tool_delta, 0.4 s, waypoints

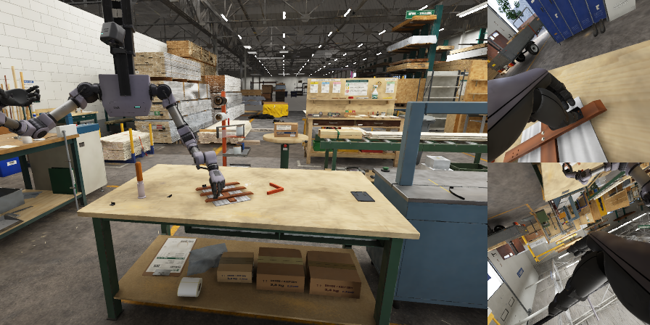R -927 7 1140, 59 -40 -70, 81 27 52, 96, tips 15 -12 123, 26 102 126, 5 106 125, -16 106 122, -40 103 103. L -165 570 1438, 0 100 -5, -45 5 89, 12, tips 15 -33 125, 22 -60 125, 5 -61 126, -11 -40 66, -27 -37 59. Base. Camera 1384, 0 26 97, 100 0 0

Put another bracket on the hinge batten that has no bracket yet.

R500500500t500500500i501503499m500500500r500500500l500499500 L492496455500500500499t499501500i500500500m500500500r500500500l500500500
